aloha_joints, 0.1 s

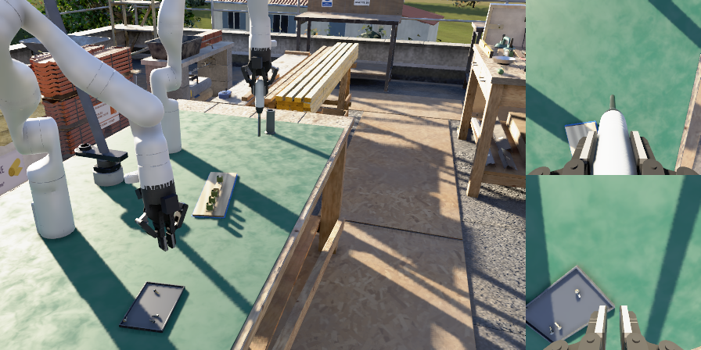R joints -51 41 -60 115 56 49 110, 464 -418 110, 12 -6 -99, 49 87 0, 12. L joints 26 13 29 97 -6 72 -91, 449 311 291, 0 0 -100, 100 9 0, 32. Camera 958 -1223 702, -28 86 -42, 95 31 1
[0.447, 0.223, 0.499, 1.685, -0.108, 1.259, -1.589, 0.37, -0.882, 0.716, -1.046, 2.012, 0.969, 0.847, 1.918, 0.14]

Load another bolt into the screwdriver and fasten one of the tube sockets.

[0.448, 0.221, 0.499, 1.683, -0.107, 1.262, -1.590, 0.00, -0.967, 0.780, -1.018, 2.017, 1.076, 0.790, 2.068, 0.17]
